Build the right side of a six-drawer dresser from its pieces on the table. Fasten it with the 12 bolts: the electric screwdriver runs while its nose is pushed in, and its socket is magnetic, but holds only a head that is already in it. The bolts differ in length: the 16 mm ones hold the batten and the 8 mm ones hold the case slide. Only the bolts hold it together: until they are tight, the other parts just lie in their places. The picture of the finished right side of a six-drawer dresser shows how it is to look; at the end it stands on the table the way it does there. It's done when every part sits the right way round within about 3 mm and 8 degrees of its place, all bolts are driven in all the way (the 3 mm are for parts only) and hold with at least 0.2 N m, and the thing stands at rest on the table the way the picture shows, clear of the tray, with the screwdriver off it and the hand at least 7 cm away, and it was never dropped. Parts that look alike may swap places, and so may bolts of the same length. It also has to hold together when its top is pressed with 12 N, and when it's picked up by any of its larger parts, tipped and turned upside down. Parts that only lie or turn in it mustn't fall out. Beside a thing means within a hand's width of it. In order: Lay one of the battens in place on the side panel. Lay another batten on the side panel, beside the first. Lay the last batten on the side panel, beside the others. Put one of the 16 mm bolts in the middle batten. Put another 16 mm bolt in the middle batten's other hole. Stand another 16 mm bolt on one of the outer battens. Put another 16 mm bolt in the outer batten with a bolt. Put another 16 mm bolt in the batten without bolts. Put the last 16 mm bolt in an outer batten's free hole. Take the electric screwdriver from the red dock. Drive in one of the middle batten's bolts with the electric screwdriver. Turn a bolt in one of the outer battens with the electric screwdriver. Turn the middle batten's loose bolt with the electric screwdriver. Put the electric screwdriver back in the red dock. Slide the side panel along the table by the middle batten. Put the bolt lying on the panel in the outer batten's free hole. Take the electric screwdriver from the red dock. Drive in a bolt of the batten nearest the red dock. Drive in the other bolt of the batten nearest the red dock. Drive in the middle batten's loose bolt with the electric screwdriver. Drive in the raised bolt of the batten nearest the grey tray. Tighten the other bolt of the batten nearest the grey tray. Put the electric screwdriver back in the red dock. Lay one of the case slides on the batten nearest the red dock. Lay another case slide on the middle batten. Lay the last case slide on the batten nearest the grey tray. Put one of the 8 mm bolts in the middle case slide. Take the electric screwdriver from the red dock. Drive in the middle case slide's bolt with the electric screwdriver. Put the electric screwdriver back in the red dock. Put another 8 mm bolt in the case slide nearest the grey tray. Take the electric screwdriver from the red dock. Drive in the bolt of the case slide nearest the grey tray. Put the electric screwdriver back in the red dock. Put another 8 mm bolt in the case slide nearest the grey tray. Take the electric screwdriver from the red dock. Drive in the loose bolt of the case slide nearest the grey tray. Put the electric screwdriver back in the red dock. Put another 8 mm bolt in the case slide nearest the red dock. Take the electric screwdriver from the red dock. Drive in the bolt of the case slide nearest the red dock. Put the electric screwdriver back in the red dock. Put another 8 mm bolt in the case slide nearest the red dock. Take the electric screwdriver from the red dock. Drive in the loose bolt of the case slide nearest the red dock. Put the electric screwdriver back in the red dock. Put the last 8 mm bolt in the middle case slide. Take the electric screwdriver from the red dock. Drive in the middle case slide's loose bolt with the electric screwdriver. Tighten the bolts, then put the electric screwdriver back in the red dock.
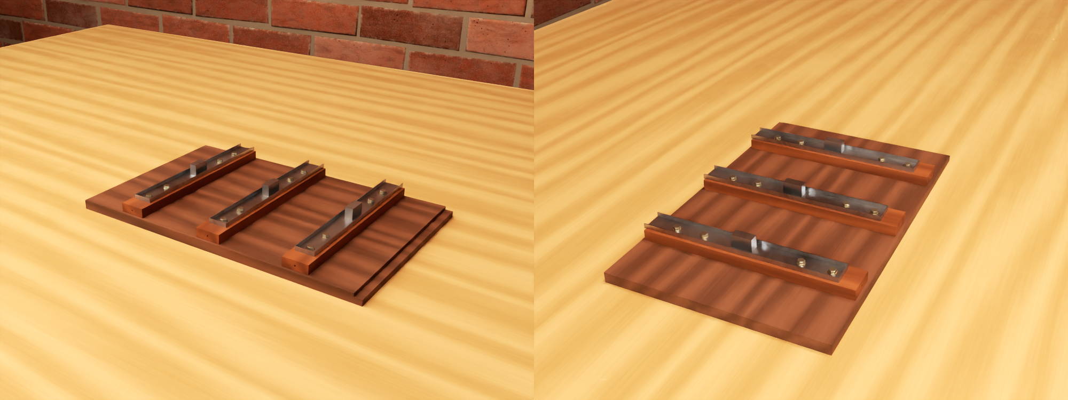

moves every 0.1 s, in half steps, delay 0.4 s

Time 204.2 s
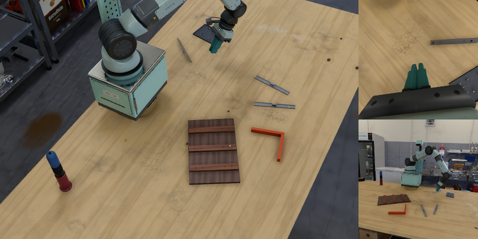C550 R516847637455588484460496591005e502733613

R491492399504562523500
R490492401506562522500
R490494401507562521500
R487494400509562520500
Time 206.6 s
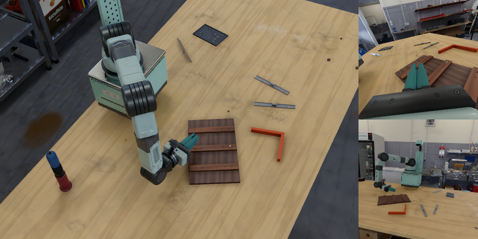C550 R495848518567513573574501433005e452760490

hold
hold
hold
hold
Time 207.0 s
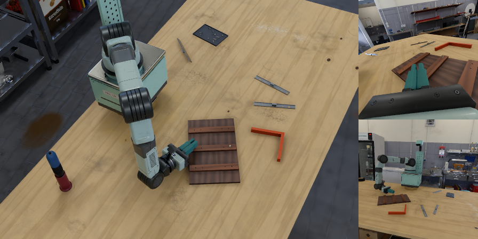C550 R494852516569512571572500430005e451765489

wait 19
R500502500
R502506499
R502508499
R502506499
R502504499
R500504500
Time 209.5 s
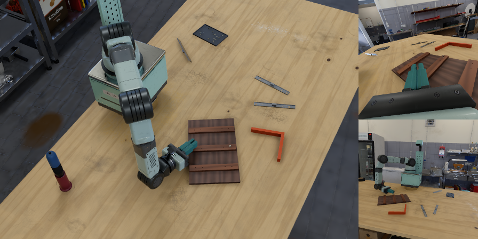C550 R494853516569512571572500430005e451765489

R500504500
R500506500
R500508500
R500500500
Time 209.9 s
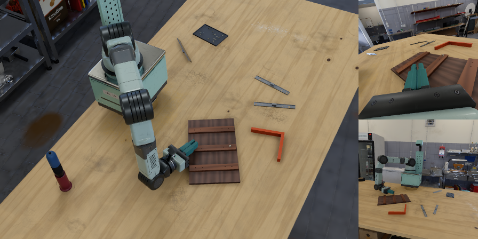C550 R495854516569512571572500430005e451766489

hold
hold
hold
hold
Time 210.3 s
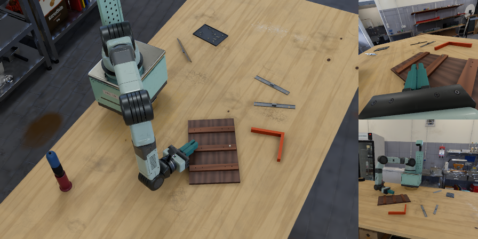C550 R495854516569510571572500430005e450767489

hold
hold
hold
R500502500
hold
R500504500
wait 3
R502502499
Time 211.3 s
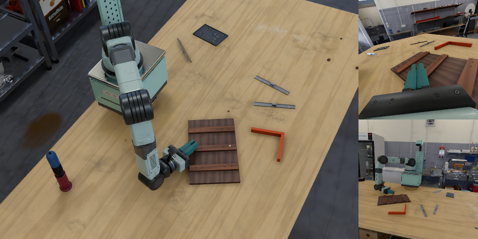C550 R495854516569511571572500430005e451767489

R500502500
R498504501
hold
R499502503
hold
R499504503
R501504502
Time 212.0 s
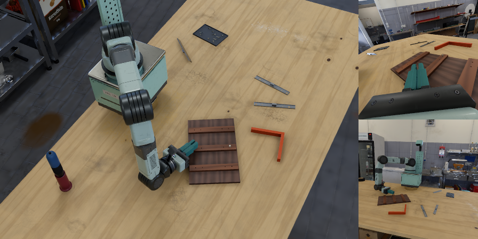C550 R495854516569511571572500430005e451767489

R503504501
R504502500
hold
R501504497
R498502496
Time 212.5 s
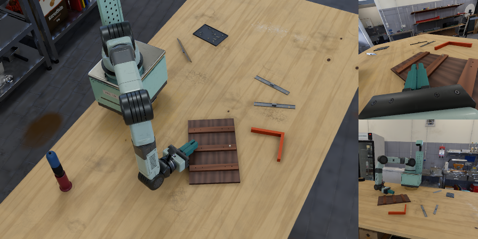C550 R495854516569511571572500430005e450767489

R498502495
R496504495
R495502498
R495504502
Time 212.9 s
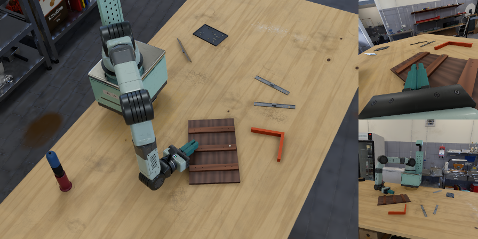C550 R495854516569511572572501431005e451767489

R495504502
R495502504
R496504506
R497504508
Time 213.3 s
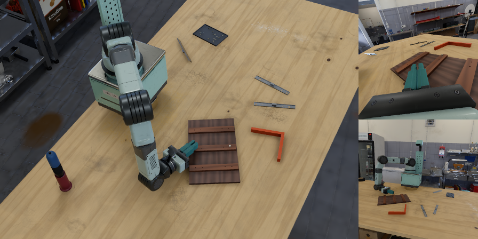C550 R494854515569511571572500430005e450767489

R501502506
R503504507
hold
R504502505
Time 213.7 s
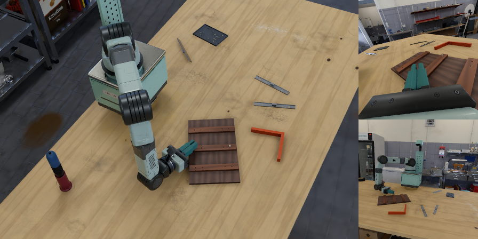C550 R494854516569511571572500430005e450767488

R501500502
R500500500
R500502500502502499500
R500504500
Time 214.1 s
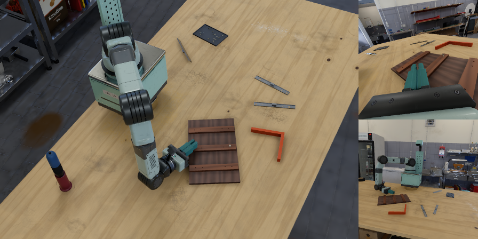C550 R494854517569512571572500430005e450767489

R500504500
hold
R500502500
R500504500
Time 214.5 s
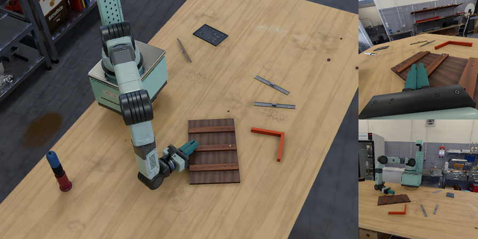C550 R494855517570511571571501430005e450767489

hold
R500502500
R500502500
R500504500
R500504500
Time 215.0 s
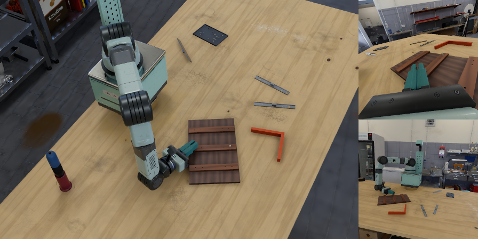C550 R494855517570511571571501430005e450768488

hold
R500502500
R500504500
hold
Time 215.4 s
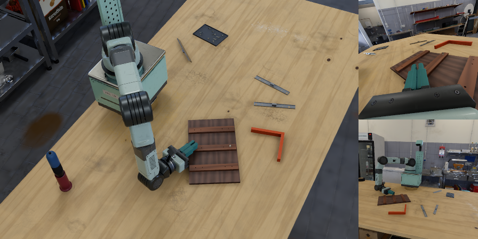C550 R494856517570511571571501430005e450769488

R500504500
R500504500498500501500
hold
hold
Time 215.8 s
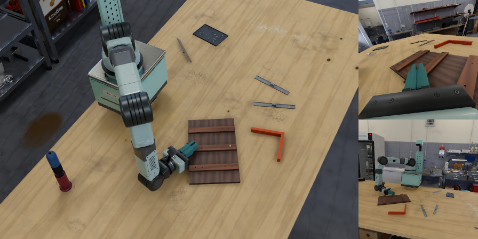C550 R494856517570511571571501430005e450769488

R500504500500500500500
hold
R501502502
R501502502500500500500
hold
R500500500500500500500
